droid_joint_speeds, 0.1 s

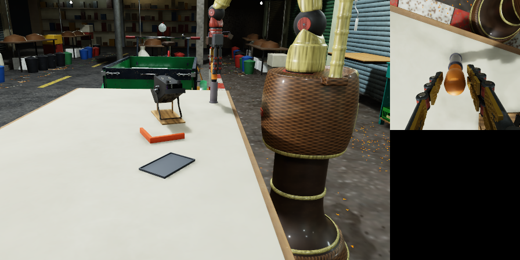R joints 37 8 31 107 -1 33 -58, 414 -289 177, 0 -2 -100, -37 93 -2, 50. Torso joints 234. Base. Camera 436 1399 400, 4 -95 -31, -100 -5 1

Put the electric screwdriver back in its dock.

[0.00, -0.01, 0.00, 0.01, 0.00, 0.00, 0.00, 0.60, 0.000, 0.000, 0.000, 0.00]
